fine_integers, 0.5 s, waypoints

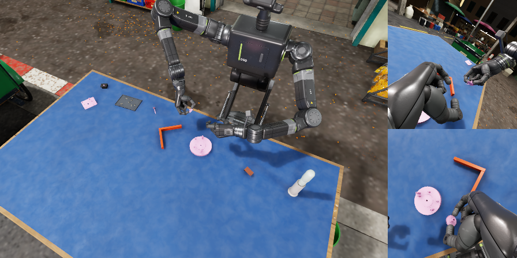R 443 -189 149, -6 79 -61, 58 -47 -67, 11, tips 17 28 107, 18 64 108, 6 45 63, -10 43 56, -22 42 51. L 470 -56 177, -52 -78 -35, -80 59 -11, 19, tips 17 -23 106, 17 -71 108, 6 -43 74, -10 -40 66, -21 -39 59. Base. Camera 1137 177 1065, -52 -27 -81, -44 90 -1
44307,-18922,14895,-21192,-7193,-2730,1085,1749,2834,10730,1760,6358,10802,643,4480,6288,-1012,4320,5576,-2182,4152,5075,47028,-5587,17673,8341,-18143,7224,1948,1665,-2259,10610,1676,-7106,10767,624,-4307,7378,-982,-4002,6618,-2123,-3895,5945,0,0,0

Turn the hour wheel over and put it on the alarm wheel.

45087,-14218,18059,-19352,-2453,-3362,0,1794,3335,10430,1860,5783,10581,644,4462,6355,-1026,4349,5560,-2142,4152,5071,47748,-4185,19557,9430,-13467,8861,1927,1684,-2222,10690,1680,-7176,10812,625,-4308,7389,-983,-4007,6634,-2063,-3940,6011,-13,-16,0
